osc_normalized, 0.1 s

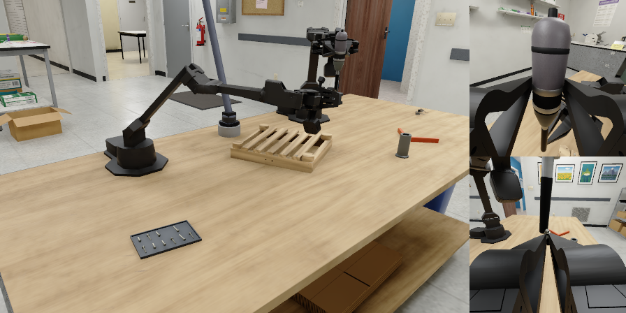R 501 40 258, -9 99 -7, 99 9 7, 2. L 506 40 389, 72 -69 -12, -69 -72 -2, 35. Camera 1199 -961 512, -71 59 -37, 64 77 0

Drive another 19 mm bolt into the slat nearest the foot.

[0.000, -0.001, 0.003, 0.000, 0.000, 0.000, 1.00, -0.002, 0.003, 0.004, 0.000, 0.000, 0.000, 0.24]
